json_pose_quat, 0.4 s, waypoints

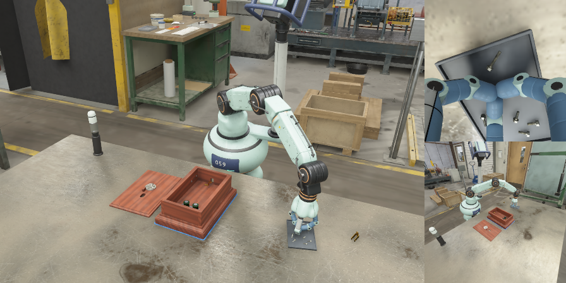R 433 447 3, -4 -6 -100, 57 82 -7, 1, tips 0 -6 130, 8 4 132, -8 4 132. Base. Camera 1561 565 907, -82 -34 -45, -39 92 2
{"arm": {"position": [0.433, 0.447, 0.003], "rotation": [0.010, -0.298, -0.954, 0.033], "gripper": 0.001, "thumb": [0.000, -0.006, 0.130], "index": [0.008, 0.004, 0.132], "middle": [-0.008, 0.004, 0.132]}, "base": [0.000, 0.000, 0.000]}

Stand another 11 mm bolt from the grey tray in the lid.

{"arm": {"position": [0.442, 0.430, 0.026], "rotation": [0.004, -0.304, -0.952, 0.026], "gripper": 0.000, "thumb": [0.000, -0.005, 0.130], "index": [0.002, 0.002, 0.129], "middle": [-0.002, 0.001, 0.129]}}
